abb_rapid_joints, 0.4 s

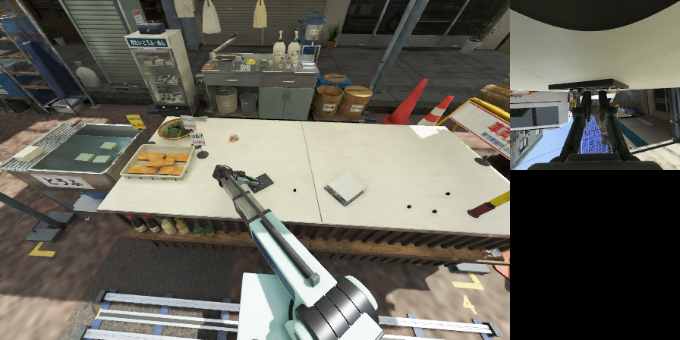R joints -34 73 126 164 -53 -102 -62, 674 211 28, 14 -85 -50, 99 16 0, 12. Torso joints 630. Base. Head 3 48. Camera 33 175 858, 67 4 -75, 6 -100 0
MoveAbsJ [-34.5,73.1,125.5,163.9,-53.3,-101.8,-62.4], vmax, fine, tool0;
g_MoveTo 12.0;
Set_torso [630.0];
Set_base [0.0,0.0,0.0];
Set_head [3.4,48.2];

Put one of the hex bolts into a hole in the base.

MoveAbsJ [-34.5,72.4,127.3,165.7,-53.2,-101.7,-61.8], vmax, fine, tool0;
Set_base [0.1,-0.3,0.0];
